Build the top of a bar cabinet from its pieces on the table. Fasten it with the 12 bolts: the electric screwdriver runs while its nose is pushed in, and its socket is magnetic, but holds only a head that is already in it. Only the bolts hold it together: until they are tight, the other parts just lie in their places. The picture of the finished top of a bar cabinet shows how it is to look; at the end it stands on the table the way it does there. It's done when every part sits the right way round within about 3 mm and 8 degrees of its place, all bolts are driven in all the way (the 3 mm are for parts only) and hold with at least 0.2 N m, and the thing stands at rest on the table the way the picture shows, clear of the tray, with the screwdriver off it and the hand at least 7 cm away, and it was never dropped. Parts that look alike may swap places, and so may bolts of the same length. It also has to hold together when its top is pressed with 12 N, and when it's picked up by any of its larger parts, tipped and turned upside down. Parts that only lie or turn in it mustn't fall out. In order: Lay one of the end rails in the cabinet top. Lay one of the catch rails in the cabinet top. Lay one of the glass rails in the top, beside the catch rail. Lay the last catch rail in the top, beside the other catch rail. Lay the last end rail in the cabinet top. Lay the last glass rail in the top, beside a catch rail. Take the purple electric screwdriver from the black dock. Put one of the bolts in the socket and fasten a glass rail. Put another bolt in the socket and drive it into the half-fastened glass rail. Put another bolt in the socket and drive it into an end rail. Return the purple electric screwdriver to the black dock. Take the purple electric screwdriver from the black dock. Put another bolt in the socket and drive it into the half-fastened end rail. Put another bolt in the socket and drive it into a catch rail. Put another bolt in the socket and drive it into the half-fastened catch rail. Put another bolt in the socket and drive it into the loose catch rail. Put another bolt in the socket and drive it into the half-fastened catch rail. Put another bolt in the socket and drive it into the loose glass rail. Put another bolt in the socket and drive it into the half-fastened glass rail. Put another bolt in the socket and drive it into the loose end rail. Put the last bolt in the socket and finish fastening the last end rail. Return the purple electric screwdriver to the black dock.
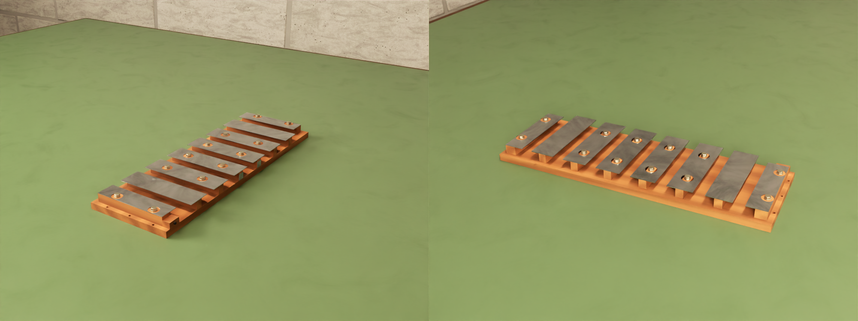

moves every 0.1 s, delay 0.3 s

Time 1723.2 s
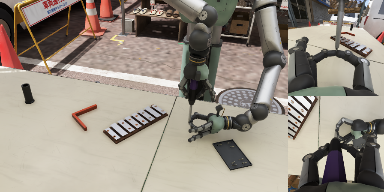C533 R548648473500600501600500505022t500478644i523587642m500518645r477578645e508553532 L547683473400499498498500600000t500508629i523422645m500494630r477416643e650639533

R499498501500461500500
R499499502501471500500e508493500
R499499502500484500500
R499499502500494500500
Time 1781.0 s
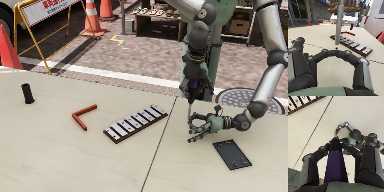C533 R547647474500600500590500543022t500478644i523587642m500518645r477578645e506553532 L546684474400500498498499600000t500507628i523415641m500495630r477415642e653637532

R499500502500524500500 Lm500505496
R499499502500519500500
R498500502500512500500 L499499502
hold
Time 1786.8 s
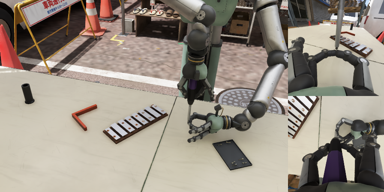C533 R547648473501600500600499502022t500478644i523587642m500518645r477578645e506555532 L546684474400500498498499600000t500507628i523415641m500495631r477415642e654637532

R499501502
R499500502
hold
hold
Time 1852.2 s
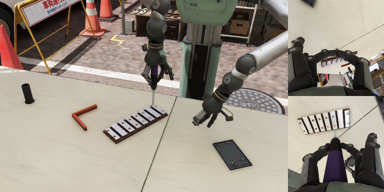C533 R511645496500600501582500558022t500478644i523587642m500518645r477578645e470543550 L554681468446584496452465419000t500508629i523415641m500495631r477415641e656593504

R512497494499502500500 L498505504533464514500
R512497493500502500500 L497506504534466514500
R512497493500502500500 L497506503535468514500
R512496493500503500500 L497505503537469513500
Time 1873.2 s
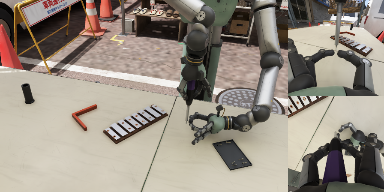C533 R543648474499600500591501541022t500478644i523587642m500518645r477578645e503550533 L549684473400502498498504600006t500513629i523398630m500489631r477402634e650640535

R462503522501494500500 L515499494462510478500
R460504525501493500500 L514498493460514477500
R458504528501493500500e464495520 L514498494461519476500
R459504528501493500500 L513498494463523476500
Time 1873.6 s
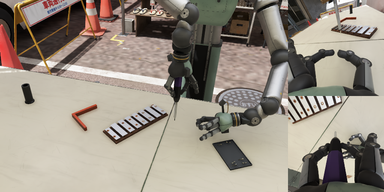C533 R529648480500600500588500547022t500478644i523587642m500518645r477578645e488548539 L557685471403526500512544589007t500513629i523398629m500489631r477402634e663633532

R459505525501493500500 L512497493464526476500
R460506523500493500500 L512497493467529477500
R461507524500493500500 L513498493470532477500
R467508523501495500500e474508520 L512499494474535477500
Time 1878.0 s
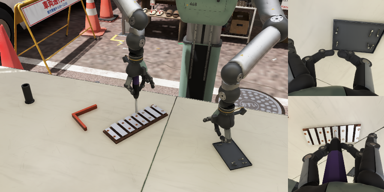C533 R491661503500600502576498565021t500478644i523587642m500517645r477578645e459552557 L579690459504600507527506404007t500513629i523398629m500489631r477397629e625589500

R501500501
R500500501
R500500501
R500501501
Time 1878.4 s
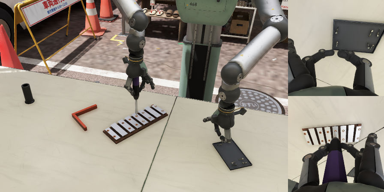C533 R491662502500600502576498565021t500478644i523587642m500517645r477578645e459552557 L579690459504600507527506404007t500513629i523398629m500489631r477397629e625589500

R501502501
R501503502
R501502502
R501501501
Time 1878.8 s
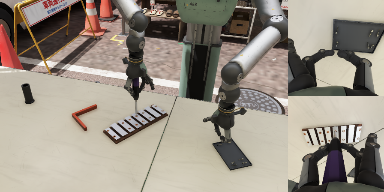C533 R491663502500600502576498565021t500478644i523587642m500517645r477578645e459553557 L579690459504600507527506404007t500513629i523398629m500489631r477397629e625589500

R501501500
R501498501
hold
hold
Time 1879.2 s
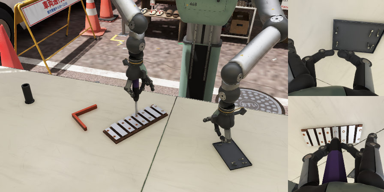C533 R491664502500600502576498565021t500478644i523587642m500517645r477578645e459554557 L579690459504600507527506404007t500513629i523398629m500489631r477397629e625589500

hold
hold
hold
hold
hold
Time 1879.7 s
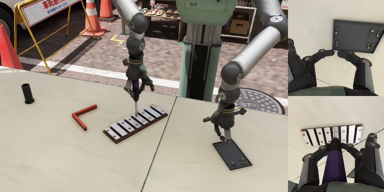C533 R491664502500600502576498565021t500478644i523587642m500517645r477578645e459554557 L579690459504600507527506404007t500513629i523398629m500489631r477397629e625589500

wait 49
R501499501
R501502502
R500504502
R500505502
Rm500466481
R500503502
R500503502
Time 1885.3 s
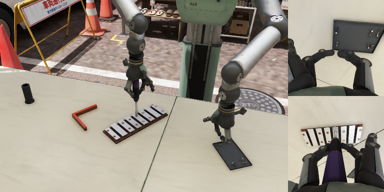C533 R491665502500600502576499565021t500479644i523587642m500517645r477578645e459554556 L579690459504600507527506404007t500513629i523398629m500489631r477397629e625589500

R500503503
R500504503
hold
hold
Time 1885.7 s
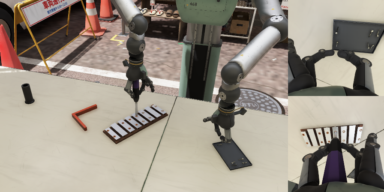C533 R491665503500600502576499565021t500479644i523587642m500517645r477578645e459555557 L579690459504600507527506404007t500513629i523398629m500489631r477397629e625589500

R500504502
hold
hold
R500504502
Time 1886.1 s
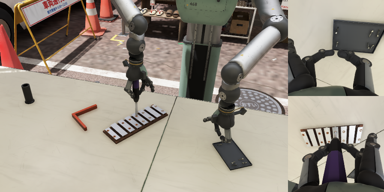C533 R491666503500600502576499565021t500479644i523587642m500517645r477578645e459555557 L579690459504600507527506404007t500513629i523398629m500489631r477397629e625589500

hold
hold
R500504502
hold
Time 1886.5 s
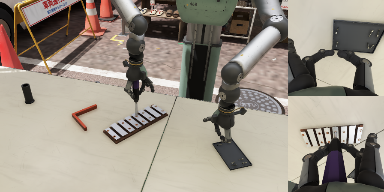C533 R491666502500600502576499565021t500479644i523587642m500518645r477578645e459555556 L579690459504600507527506404007t500513629i523398629m500489631r477397629e625589500

R500504503
R500505503
hold
R500504502
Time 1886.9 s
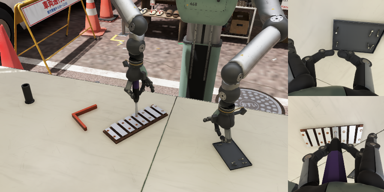C533 R491666503500600502576499565021t500479644i523587642m500517645r477578645e459555556 L579690459504600507527506404007t500513629i523398629m500489631r477397629e625589500

hold
hold
hold
R500505502
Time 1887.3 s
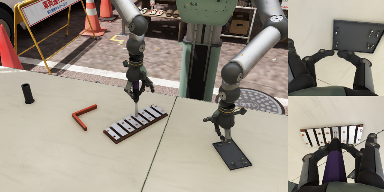C533 R491666502500600502576499565021t500479644i523587642m500517645r477578645e459555556 L579690459504600507527506404007t500513629i523398629m500489631r477397629e625589500

hold
hold
hold
R500504503
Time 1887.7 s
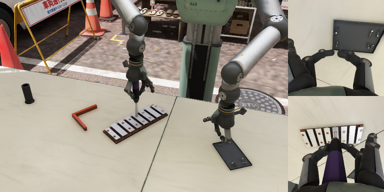C533 R491666502500600502576499565021t500479644i523587642m500518645r477578645e459555556 L579690459504600507527506404007t500513629i523398629m500489631r477397629e625589500

hold
hold
R500504502e483567512
Le496501501
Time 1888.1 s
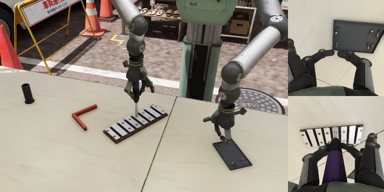C533 R491667503500600502576499565021t500479644i523587642m500517645r477578645e459555556 L579690459504600507527506404007t500513629i523398629m500489631r477397629e625589500

R494504505t500523490m500467483e490541508
R497506503
hold
R501503503
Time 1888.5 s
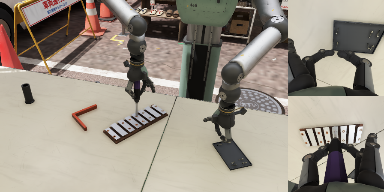C533 R491667502500600502576499565021t500479644i523587642m500517644r477578645e454571559 L579690459504600507527505404007t500513629i523398629m500489631r477397629e625589500

R500503503
R499504502
hold
R500504503
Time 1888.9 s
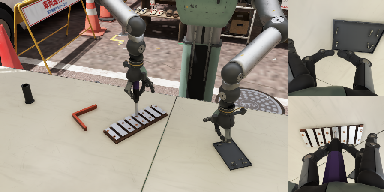C533 R491667503500600502576499566021t500479644i523587642m500518644r477578645e454572560 L579690459504600507527506404007t500513629i523398629m500489631r477397629e626590500

hold
R500505502
hold
R500504503
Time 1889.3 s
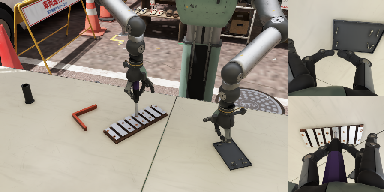C533 R491667503500600502576499565021t500479644i523587642m500518644r477578645e454572560 L579690459504600507527506404007t500513629i523398629m500489631r477397629e626590500

hold
L501501501500501500500
R500505502 L501504501499502500500
L501508502499504500500e494500501
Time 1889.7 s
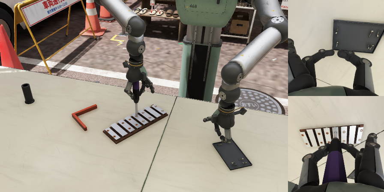C533 R491667502500600502576499565021t500479644i523587642m500518644r477578645e454572560 L579690459504600507527506404007t500513629i523398629m500489631r477397629e626590500

L501513502499506499500
L500514501498506500500
L501514502498505500500
L502511501
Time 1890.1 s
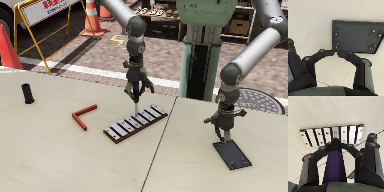C533 R491667502500600502576499565021t500479644i523587642m500518644r477578645e454571559 L579694459505600506521504402007t500513629i523398629m500489631r477397629e624590500

L501506500500501500500
R500505503 L501504501
L501505501
L501505501
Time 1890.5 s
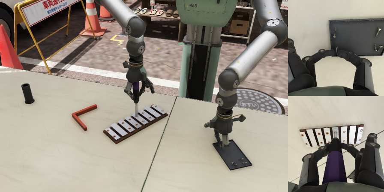C533 R491667502500600502576499565022t500479644i523587642m500518644r477578645e454572559 L579699459506600504516503401007t500513629i523398629m500489631r477397629e624592501

L500503501m500501499
L500502500t500499499m500502499
L500502498t500497498i500502502m500504498r500503503
L500502497t500496498i500505504m500507498r500506505
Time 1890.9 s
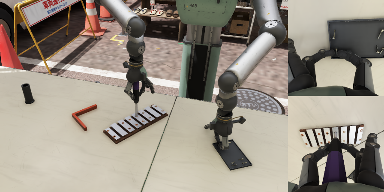C533 R491668502500600502576499565021t500479644i523587642m500518644r477578645e454572559 L579701459506600504516503401006t500513629i523398629m500489630r477397629e622594501

L499501496t500496498i500506505m500506498r500506505
R500505502 L500500495t500497499i500506505r500506505
L499500497t500501502i500496497m500496503r500495496
L500500498m500495503
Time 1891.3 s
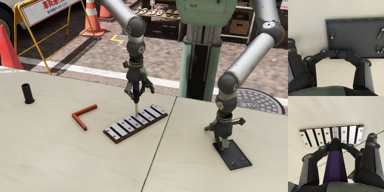C533 R491668502500600502575499566022t500479644i523587642m500518645r477578645e454572559 L579702458505600504516503401000t500510627i523401632m500494628r477401632e621595502

Lm500496502
Lt500502501
Li500499499
Lt500497501m500503501
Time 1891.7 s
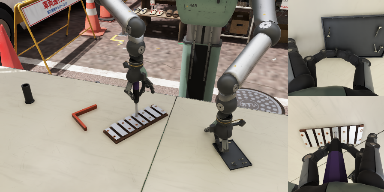C533 R491668502500600502576499565022t500479644i523587642m500518645r477578645e454572559 L579702456505600504516503401001t500510628i523398630m500491630r477398629e618595502

Lt500496501m500504501
hold
Lt500500499m500502499
Lt500499498i500504503m500505496r500502502
L501500501i500506505r500504504
L501498501t500497499i500506505m500505498r500506505
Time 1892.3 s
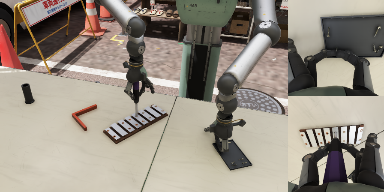C533 R491668502500600502576499565022t500479644i523587642m500518645r477578645e454572559 L579702456505600504516503401000t500508629i523398629m500493631r477398629e618595502

L500495501i500506505m500505498r500506505
L500491501t500496498i500506505m500506497r500506505
L501487501t500495497i500507505m500507496r500506505
L501485502i500507504r500505504
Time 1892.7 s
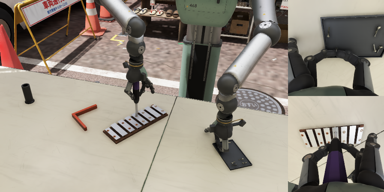C533 R491668502500600502576499565022t500479644i523587642m500518645r477578645e454572559 L579701456506600504516503401000t500508628i523403634m500494630r477402633e618594502

L501486502i500505503r500504503
L501490501i500506503
Lt500497499i500506503m500504498
Li500503502r500499499
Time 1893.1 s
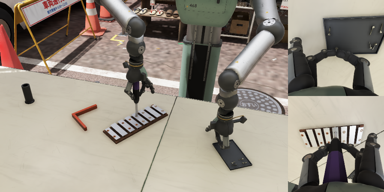C533 R491668502500600502576499565022t500479644i523587642m500518645r477578645e454572559 L579696456505600504516503401000t500508628i523412640m500494630r477408638e621591501

Li500499500r500497498
Lt500497498i500497498m500505497
Lr500496497
Li500498498r500497498
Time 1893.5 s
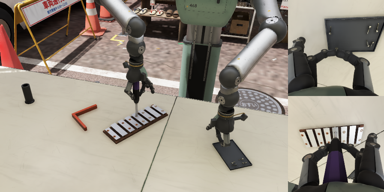C533 R491668502500600502576499565022t500479644i523587642m500518645r477578645e454572559 L579694456505600504516503401000t500508629i523416642m500494631r477411640e622590500

Li500498499
hold
hold
Lr500499499
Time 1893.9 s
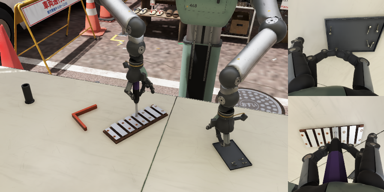C533 R491668502500600502576499565022t500479644i523587642m500518645r477578645e454572559 L579695456506600504516503401000t500508629i523414641m500494631r477408638e622590500

hold
hold
hold
hold
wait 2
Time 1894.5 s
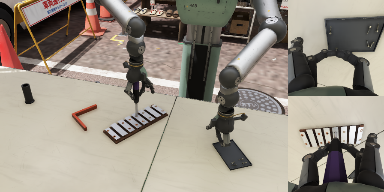C533 R491668502500600502576499565022t500479644i523587642m500518645r477578645e454572559 L579695456505600504516503401000t500507628i523413640m500495630r477409638e622590500

hold
Lm500504498
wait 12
Li500501500r500497498
hold
Li500501501r500498498
hold
hold
Lr500504502
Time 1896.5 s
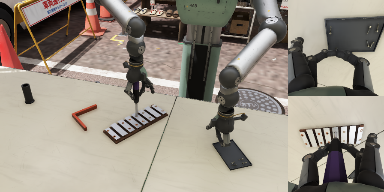C533 R491668502500600502576499565022t500479644i523587642m500518645r477578645e454572559 L579695456505600504516503401000t500507628i523414640m500495630r477407637e622590500

Lr500506504
Rm500466482 Lr500506504
Lr500504503
hold
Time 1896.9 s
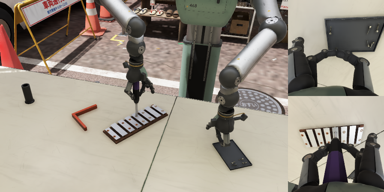C533 R491668502500600502576499565022t500479644i523587642m500518645r477578645e454572559 L579695456505600504516503401000t500507628i523414641m500495630r477410639e622590500

Lr500501500
Lr500499499
Lr500500499
Lr500501500
Li500501500m500505497r500502501
Lt500497498i500502501r500504502
Li500504502r500505503
Li500505502r500505503
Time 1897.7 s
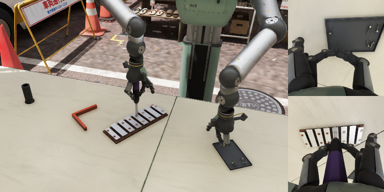C533 R491668502500600502576499565022t500479644i523587642m500518645r477578645e454572559 L579695456505600504516503401000t500507628i523415642m500495630r477415642e622590500

Lr500504502
Li500504502
hold
Li500502501
hold
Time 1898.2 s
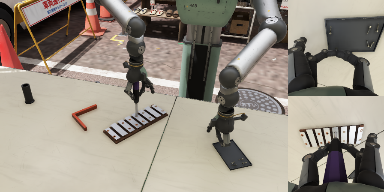C533 R491668502500600502576499565022t500479644i523587642m500518645r477578645e454572559 L579695456505600504516503401000t500507628i523421645m500495630r477422645e622590500

hold
R501503505497500502500 L500498502
R505500511492500505500e493495508 L499494502499497501500
R509498516488500507500e491491512 L498490503499492504500r500501500
R511501520485500508500 L497489505500484508500e526499496
R511505521484500509500e493504510 L494490507501474513500
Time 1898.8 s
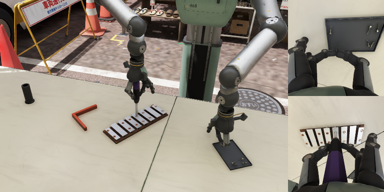C533 R492667504497600496576505565022t500479644i523587642m500518645r477578645e452570561 L579694456505600504518503402000t500507628i523422645m500495630r477422645e623589500

R510505520484500509500 L491491508504465518500e549515499
R509504515487500506500e500504500 L487491508507460521500
R507502510492500504500 L487496510511458522500e549529510
R503497504496500502500 L485494509515457524500
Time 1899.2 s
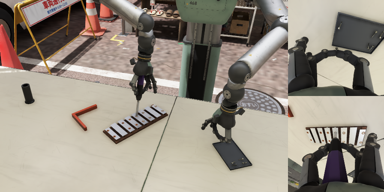C533 R495668511485595473573529561022t500478644i523587642m500518645r477578645e449571566 L575689458485599503552511415000t500507628i523422645m500495630r477423645e639590500

R501496501 L485496510520458524500
R501492500 L485498511524460524500
R504487498501500500500 L484498511527462525500
R509484495502501499500e509481489 L484499511530465525500
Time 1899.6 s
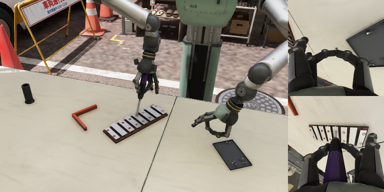C533 R497668514482592466572536559022t500478644i523587642m500518645r477578645e449571566 L568687462451587502582547468000t500507628i523422645m500495630r477423645e658603507

R515483489503502497500e515477483 L485500511533469525500
R520483484504503496500e519479480 L485500511536472524500
R523484480506504496500e524479477 L483501513538476524500
R524483476507504495500 L482500513540479525500
